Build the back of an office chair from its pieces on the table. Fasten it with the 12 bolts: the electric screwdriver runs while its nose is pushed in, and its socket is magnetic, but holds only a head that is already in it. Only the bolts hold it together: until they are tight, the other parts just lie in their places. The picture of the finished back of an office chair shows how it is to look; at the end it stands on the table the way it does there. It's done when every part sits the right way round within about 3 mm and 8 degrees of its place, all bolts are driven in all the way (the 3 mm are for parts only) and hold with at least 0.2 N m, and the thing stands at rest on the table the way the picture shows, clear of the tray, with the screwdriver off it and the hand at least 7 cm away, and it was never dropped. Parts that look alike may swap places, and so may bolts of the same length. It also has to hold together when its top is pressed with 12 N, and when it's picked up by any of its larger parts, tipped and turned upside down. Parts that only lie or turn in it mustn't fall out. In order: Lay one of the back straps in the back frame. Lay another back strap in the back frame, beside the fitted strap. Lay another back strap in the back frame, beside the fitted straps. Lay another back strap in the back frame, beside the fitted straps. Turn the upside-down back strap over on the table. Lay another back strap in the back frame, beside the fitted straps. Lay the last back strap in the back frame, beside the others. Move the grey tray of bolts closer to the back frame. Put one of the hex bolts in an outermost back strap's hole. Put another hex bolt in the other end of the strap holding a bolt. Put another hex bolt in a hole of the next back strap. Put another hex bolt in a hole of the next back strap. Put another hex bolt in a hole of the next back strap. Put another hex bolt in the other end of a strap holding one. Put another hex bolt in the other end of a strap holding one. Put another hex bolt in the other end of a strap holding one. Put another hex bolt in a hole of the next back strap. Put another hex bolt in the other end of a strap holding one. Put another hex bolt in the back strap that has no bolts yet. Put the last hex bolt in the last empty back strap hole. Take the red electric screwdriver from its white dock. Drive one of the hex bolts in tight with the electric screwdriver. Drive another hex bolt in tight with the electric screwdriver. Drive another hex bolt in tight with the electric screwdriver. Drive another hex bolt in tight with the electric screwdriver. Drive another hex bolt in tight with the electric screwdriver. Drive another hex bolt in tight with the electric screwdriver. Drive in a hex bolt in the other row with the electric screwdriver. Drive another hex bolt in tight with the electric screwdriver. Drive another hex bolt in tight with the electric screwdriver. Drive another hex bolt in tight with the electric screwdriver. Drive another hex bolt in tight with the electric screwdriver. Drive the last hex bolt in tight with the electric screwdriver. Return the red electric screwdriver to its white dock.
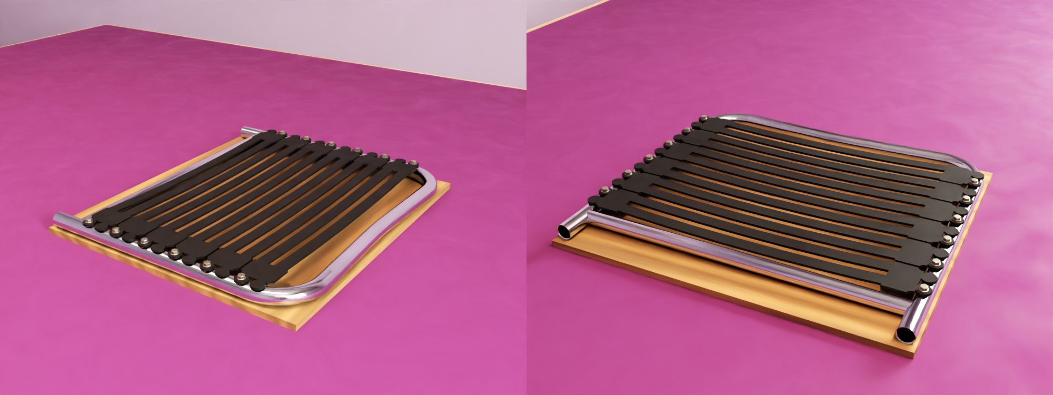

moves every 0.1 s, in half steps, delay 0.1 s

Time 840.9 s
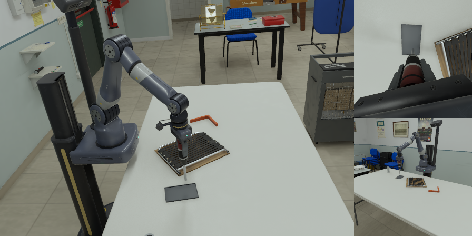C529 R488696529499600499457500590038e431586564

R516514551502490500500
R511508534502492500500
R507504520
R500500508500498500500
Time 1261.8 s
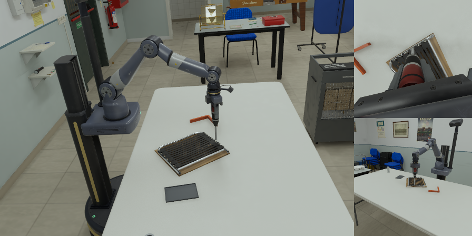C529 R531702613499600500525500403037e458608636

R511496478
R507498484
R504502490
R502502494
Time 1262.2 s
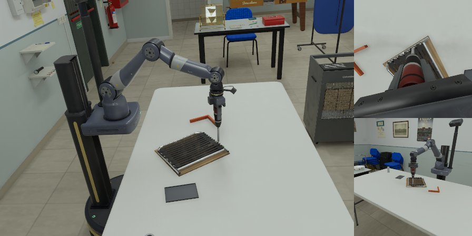C529 R534702609499600500525500403037e460611634

R500502498
R498502498
R498502500
hold
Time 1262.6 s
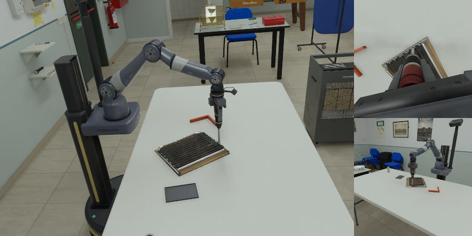C529 R534703608499600500525500403037e460612633

R498500502
R498500500
R498500500
hold
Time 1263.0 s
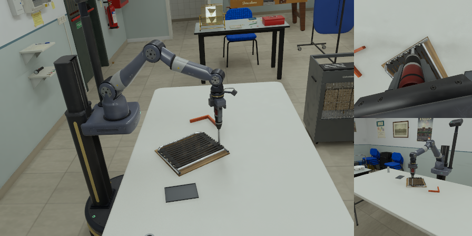C529 R534704608499600500525500403037e461613633

R498498498
hold
hold
R498496500
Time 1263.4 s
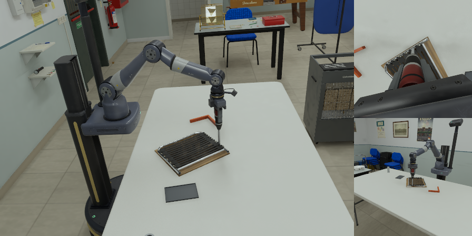C529 R534705608499600500525500403037e461613633

hold
hold
R498496500498500500500
hold
hold
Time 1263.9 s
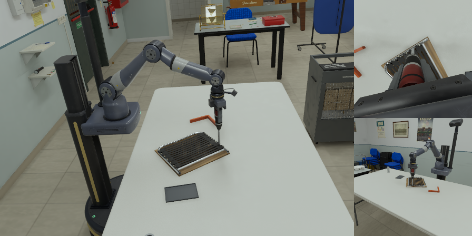C529 R534705608499600500525500403037e461613633

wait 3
R498498498
R496500498
R496502498
R496504498
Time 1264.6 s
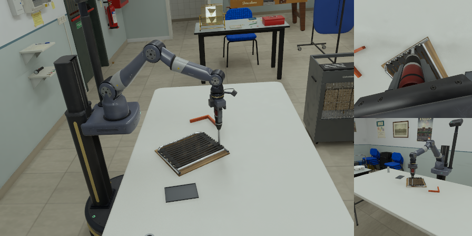C529 R534705608500600500525500403037e461613633

R498506498
R498506498
hold
hold
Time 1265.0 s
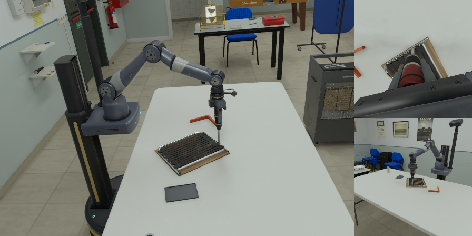C529 R534705608499600500525500403037e461613633

hold
hold
hold
R498506500
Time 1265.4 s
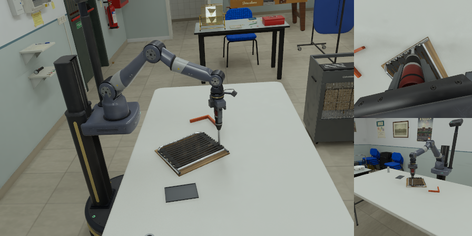C529 R534705608499600500525500403037e461613633

hold
hold
hold
hold
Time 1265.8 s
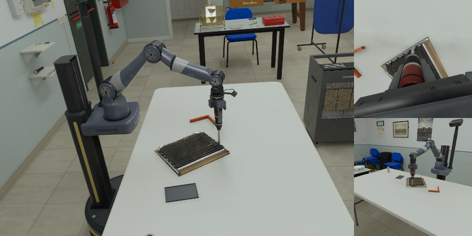C529 R534705608499600500525500403037e461613633

hold
hold
R498506498
hold
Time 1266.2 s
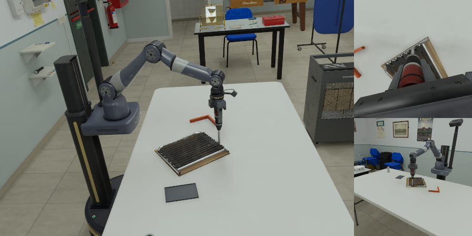C529 R534705608499600500525500403037e461613633

hold
hold
hold
hold
